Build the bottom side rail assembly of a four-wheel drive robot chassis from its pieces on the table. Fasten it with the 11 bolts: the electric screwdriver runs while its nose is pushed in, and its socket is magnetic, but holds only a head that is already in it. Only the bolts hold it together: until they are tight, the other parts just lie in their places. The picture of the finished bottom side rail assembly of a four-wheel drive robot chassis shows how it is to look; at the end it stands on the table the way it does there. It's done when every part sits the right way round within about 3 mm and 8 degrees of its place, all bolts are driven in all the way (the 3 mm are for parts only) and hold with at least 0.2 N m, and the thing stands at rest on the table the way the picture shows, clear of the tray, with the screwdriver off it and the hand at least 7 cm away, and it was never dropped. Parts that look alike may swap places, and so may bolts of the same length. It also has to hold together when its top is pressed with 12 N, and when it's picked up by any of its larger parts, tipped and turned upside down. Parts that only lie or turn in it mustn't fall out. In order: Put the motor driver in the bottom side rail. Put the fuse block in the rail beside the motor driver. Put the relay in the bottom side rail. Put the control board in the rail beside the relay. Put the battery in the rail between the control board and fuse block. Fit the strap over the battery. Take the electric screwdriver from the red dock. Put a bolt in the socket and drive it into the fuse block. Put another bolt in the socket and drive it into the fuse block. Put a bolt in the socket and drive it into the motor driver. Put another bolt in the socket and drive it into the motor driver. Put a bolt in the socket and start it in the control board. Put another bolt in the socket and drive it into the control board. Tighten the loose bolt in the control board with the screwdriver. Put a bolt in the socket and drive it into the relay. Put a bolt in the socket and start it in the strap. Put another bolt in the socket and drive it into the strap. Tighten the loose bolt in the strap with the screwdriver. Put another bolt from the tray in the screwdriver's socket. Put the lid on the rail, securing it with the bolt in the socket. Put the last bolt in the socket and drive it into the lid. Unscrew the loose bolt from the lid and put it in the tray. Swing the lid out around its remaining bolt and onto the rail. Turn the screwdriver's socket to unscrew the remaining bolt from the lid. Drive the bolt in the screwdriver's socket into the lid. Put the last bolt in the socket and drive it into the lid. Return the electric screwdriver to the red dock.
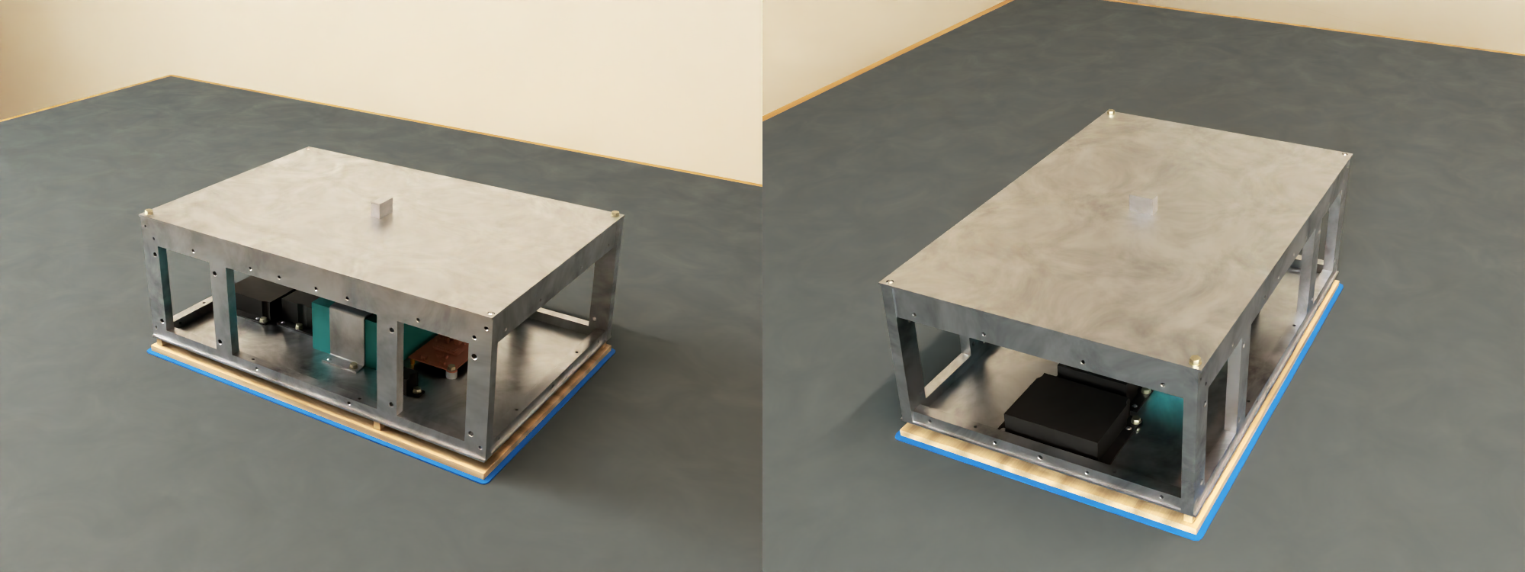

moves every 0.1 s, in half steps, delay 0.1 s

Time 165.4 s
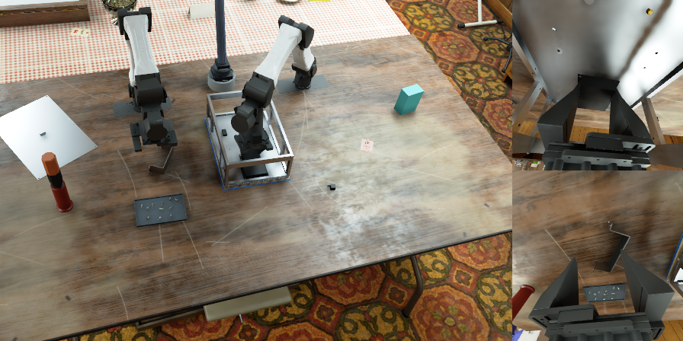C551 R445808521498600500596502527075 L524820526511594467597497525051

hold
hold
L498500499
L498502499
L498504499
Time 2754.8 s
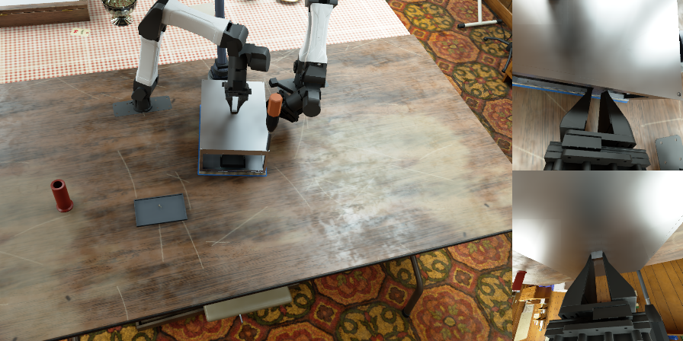C551 R508795545499588452600503503017 L531810567431572500497497600016

hold
hold
hold
hold
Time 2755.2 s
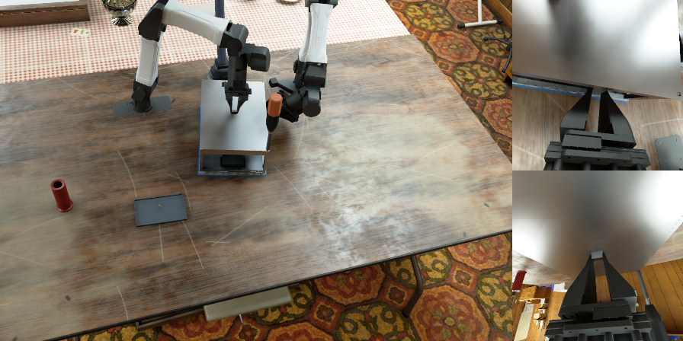C551 R508795545499588452600503503017 L531810567431572500497497600016

hold
hold
hold
hold
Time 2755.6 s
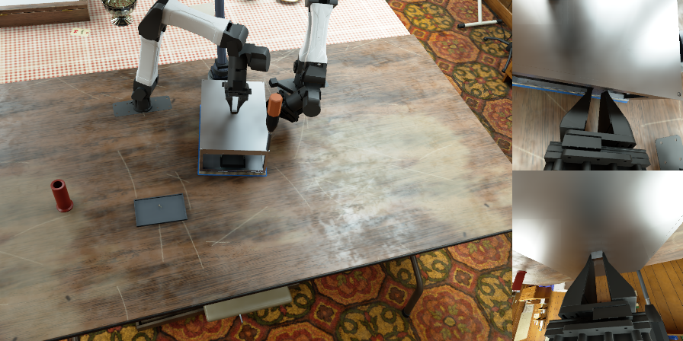C551 R508795545499588452600503503017 L531810567431572500497497600016

hold
hold
hold
hold
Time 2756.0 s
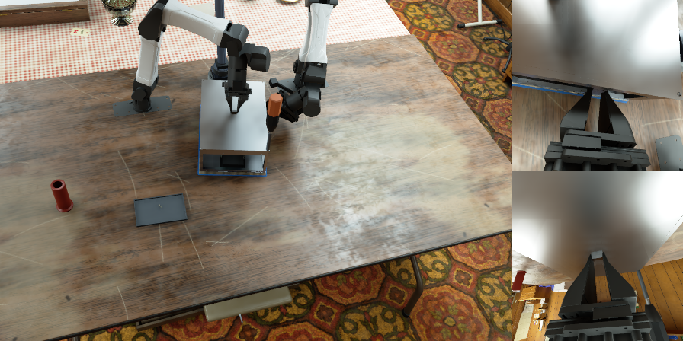C551 R508795545499588452600503503017 L531810567431572500497497600016

hold
hold
hold
hold
